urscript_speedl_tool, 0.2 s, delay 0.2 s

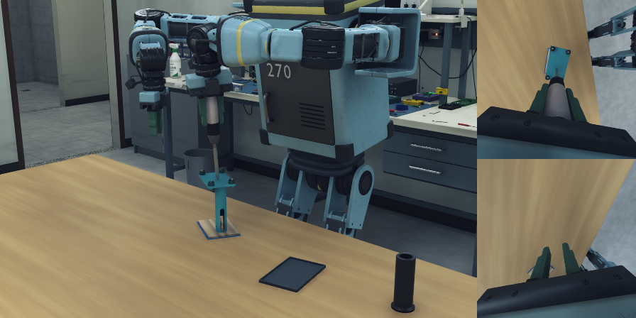R -249 418 1837, 0 100 0, 27 0 96, 24. L -71 339 1606, 6 99 10, 96 -8 25, 32. Base. Camera 650, 0 27 96, 100 1 0

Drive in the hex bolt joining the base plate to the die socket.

speedl(in_tool([0.000, 0.000, 0.000, 0.00, 0.00, 0.00]), a=5) # right
rq_move(199) # right
speedl(in_tool([0.000, 0.000, 0.003, 0.00, 0.00, 0.00]), a=5) # left
rq_move(255) # left
set_base([0.000, 0.000, 0.00])
